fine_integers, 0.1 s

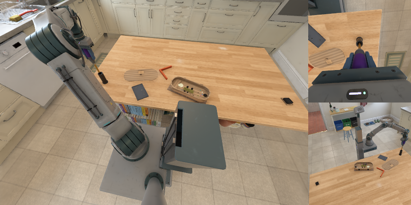R 464 -458 243, 0 0 -100, 100 1 0, 34. Base. Head -80 58. Camera -64 82 667, 9 -52 -85, -99 -17 0
46432,-45847,24273,-22037,-22351,-10,3427,0,0,0,-13974,10138

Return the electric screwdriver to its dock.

46355,-45962,22061,-22082,-22405,69,2428,0,-1,-3,-13953,10138
